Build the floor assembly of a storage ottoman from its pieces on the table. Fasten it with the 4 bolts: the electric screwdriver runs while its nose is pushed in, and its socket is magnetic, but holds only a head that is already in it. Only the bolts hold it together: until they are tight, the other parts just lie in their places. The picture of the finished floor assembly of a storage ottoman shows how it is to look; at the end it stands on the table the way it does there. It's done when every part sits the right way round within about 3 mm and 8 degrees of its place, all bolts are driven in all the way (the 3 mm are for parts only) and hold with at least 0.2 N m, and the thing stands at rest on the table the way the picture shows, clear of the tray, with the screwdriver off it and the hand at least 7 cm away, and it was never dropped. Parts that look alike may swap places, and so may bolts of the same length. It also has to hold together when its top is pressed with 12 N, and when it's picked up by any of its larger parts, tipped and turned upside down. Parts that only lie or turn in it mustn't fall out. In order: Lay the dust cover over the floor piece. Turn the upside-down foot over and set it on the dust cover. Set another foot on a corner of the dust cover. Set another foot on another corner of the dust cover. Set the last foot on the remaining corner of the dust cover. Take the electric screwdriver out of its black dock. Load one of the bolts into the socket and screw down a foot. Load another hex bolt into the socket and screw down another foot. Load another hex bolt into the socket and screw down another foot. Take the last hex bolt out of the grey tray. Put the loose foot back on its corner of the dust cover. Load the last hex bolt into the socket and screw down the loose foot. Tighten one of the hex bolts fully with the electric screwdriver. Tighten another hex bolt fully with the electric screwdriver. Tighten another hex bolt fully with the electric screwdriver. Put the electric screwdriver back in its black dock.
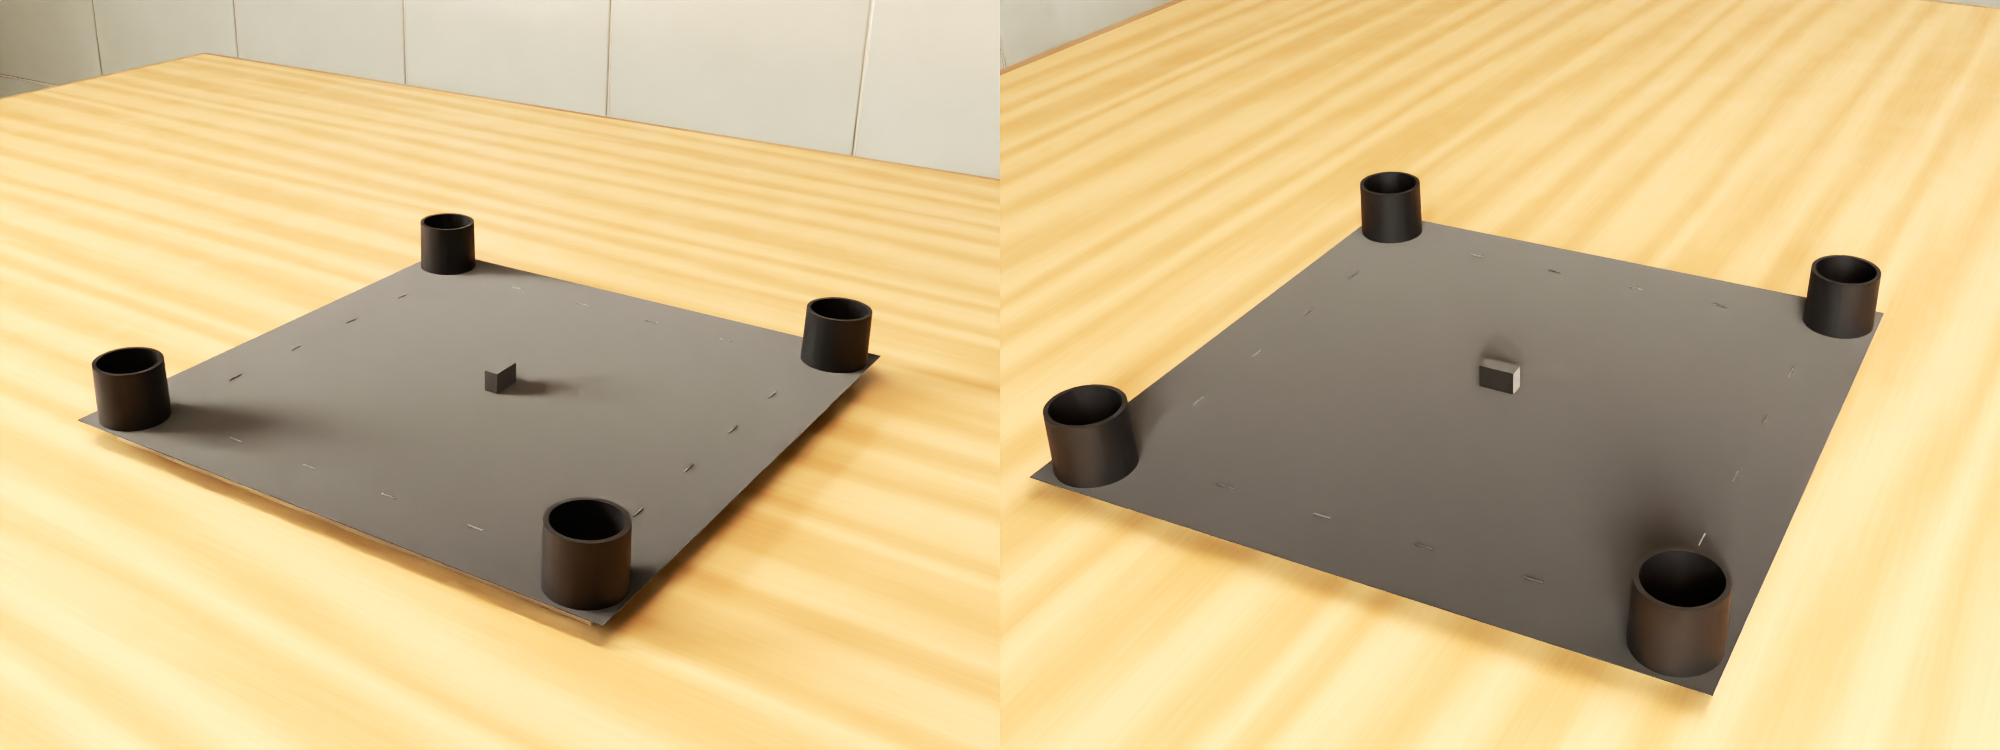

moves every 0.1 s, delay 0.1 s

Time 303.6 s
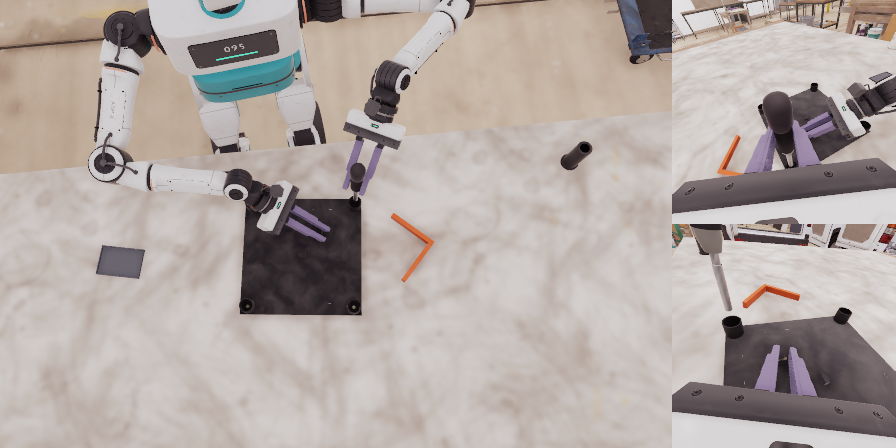C575 R488840335576556468462500408018e363796366 L505796350469557424407500537029e568771462

hold
hold
hold
hold
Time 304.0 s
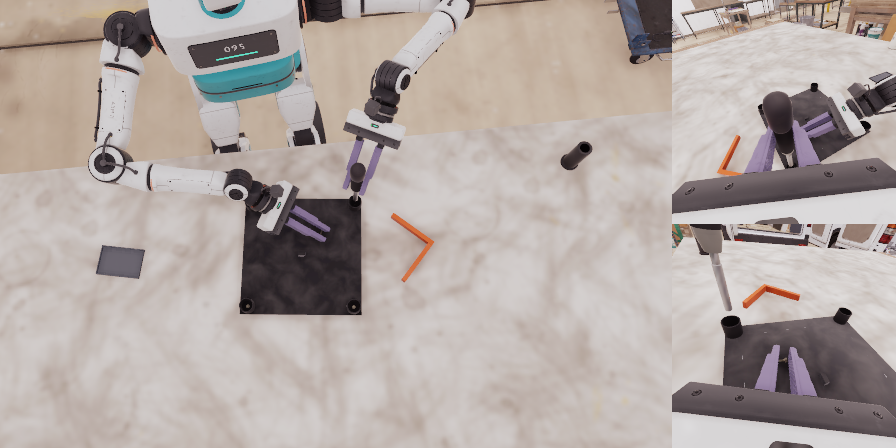C575 R488840335576557468462500408018e363796366 L505796350469557424407500537029e568771462

hold
hold
hold
hold
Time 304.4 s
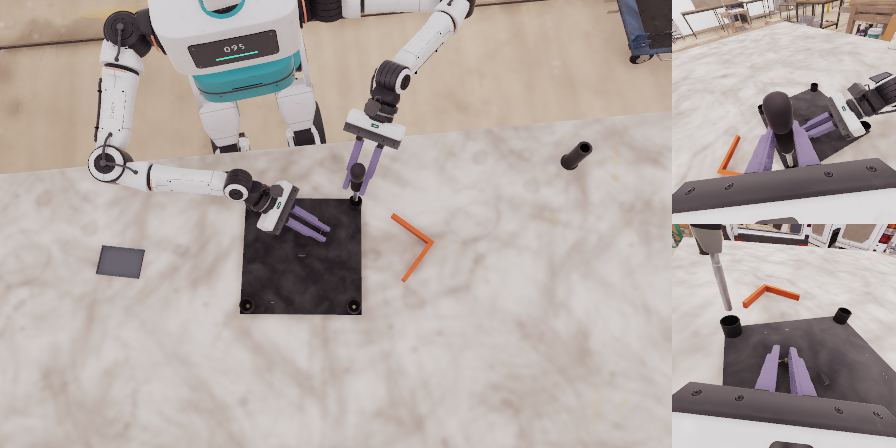C575 R488840335576556468462500408018e363796366 L505796350469557424407500537029e568771462

hold
hold
hold
hold
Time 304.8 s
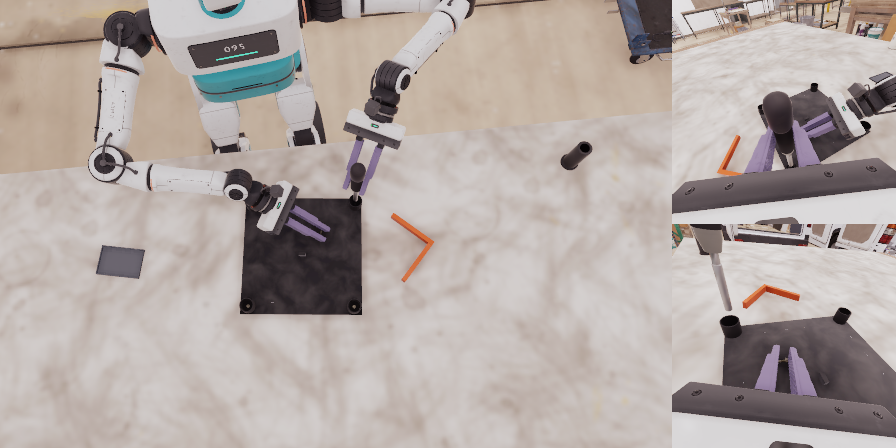C575 R488840335576556468462500408018e363796366 L505796350469557424407500537029e568771462

hold
hold
hold
hold
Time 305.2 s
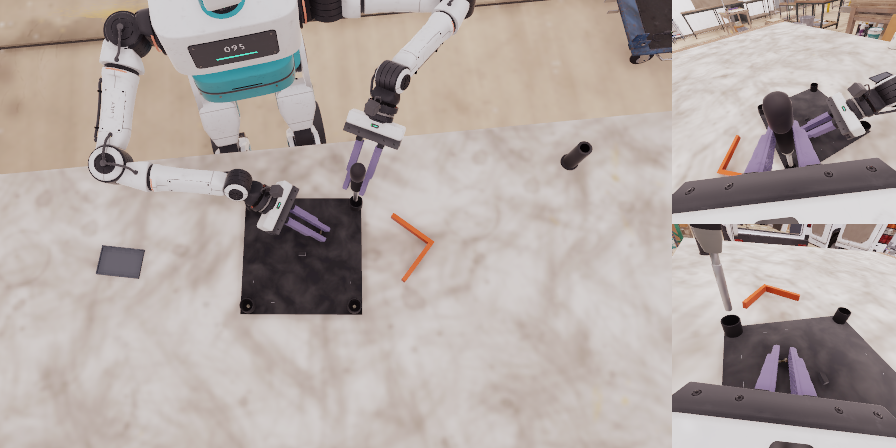C575 R488840335576556468462500408018e363796366 L505796350469557424407500537029e568771462

hold
hold
hold
hold
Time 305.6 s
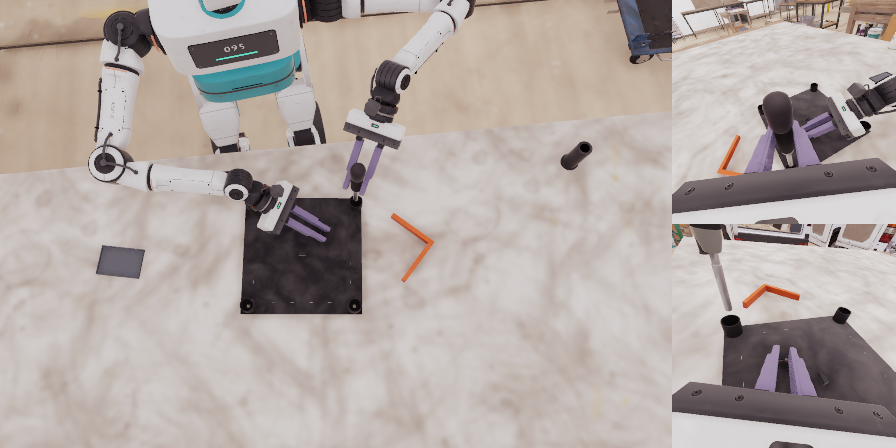C575 R488840335576557468462500408018e363795366 L505796350469557424407500537029e568771462

hold
hold
hold
hold
